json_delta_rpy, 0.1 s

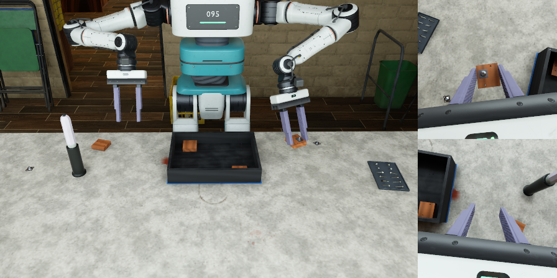R 458 -300 149, 42 0 -91, 0 -100 0, 59. L 519 288 97, 44 20 -87, 41 -91 0, 51. Base. Camera 1538 -31 781, -83 1 -56, 1 100 0

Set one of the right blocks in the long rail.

{"left": {"position": {"x": -5.8, "y": -21.4, "z": 0.4}, "rotation": {"roll": 0.3, "pitch": 0.2, "yaw": -2.7}, "grip": 0.32}}
